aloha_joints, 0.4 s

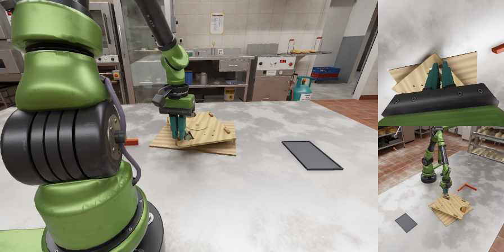R joints -8 19 -29 125 2 45 -26, 312 -103 59, 0 -1 -100, 29 96 -1, 11. Camera -174 -122 314, 90 -2 -43, -3 -100 -1
[-0.141, 0.329, -0.508, 2.190, 0.042, 0.785, -0.453, 0.12]

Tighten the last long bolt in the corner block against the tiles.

[-0.019, 0.313, -0.377, 2.188, -0.029, 0.776, -1.017, 0.12]
